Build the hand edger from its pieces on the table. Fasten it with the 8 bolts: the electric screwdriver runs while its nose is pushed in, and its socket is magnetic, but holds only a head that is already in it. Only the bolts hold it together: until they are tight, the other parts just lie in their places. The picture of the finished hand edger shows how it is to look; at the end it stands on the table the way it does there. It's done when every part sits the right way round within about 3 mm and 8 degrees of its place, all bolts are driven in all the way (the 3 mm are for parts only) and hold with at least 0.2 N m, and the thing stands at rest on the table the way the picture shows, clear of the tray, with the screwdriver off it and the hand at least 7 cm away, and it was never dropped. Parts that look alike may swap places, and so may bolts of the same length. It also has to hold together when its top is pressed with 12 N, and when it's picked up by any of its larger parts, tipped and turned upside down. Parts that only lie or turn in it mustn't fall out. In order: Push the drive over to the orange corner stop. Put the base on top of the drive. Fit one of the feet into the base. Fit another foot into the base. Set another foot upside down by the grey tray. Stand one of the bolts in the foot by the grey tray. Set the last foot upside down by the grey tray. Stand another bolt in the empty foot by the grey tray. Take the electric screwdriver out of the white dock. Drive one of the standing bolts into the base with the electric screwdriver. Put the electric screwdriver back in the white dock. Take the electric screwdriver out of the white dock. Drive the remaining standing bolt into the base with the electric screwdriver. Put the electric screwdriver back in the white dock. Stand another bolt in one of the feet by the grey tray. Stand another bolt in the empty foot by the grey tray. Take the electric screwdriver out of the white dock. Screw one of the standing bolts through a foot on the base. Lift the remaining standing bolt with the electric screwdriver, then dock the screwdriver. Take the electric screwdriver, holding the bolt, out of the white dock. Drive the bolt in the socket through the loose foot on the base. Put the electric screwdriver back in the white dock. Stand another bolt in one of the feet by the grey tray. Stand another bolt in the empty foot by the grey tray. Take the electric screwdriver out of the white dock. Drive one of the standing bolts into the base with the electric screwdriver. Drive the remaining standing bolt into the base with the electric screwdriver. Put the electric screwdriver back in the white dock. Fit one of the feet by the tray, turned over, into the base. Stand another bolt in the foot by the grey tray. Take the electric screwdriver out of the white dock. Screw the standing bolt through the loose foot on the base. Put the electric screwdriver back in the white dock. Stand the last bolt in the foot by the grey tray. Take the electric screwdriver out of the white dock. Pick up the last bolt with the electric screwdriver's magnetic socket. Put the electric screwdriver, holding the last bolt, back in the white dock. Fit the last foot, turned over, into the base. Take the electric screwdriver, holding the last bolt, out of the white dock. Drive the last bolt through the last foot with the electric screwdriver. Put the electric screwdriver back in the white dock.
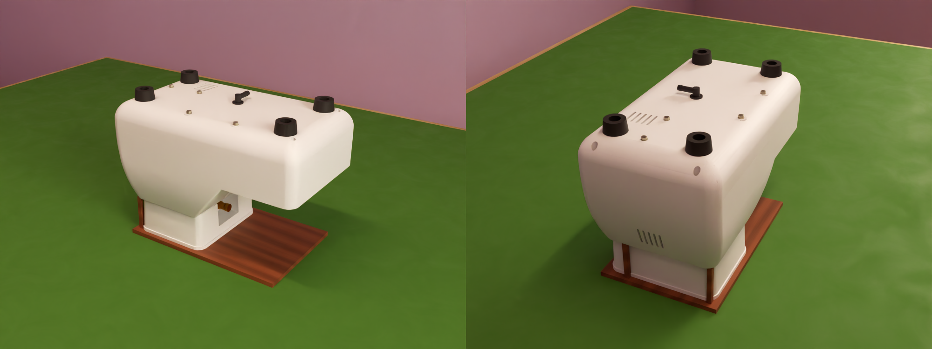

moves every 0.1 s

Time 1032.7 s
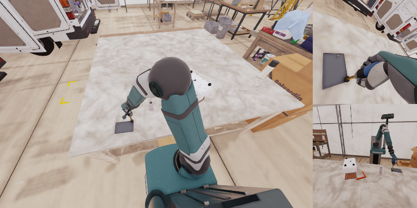C553 R450666352508600498426507567028t515526624i524569625m506569624e507541298

R501503500
R501500500
R501496500
R502495500
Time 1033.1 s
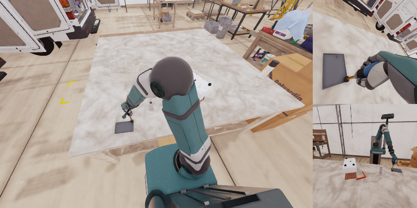C553 R450664351508600498426508567028t515526624i524569625m506569625e508541297

R502495501
R502492501m500487495
R502490501
R502488501
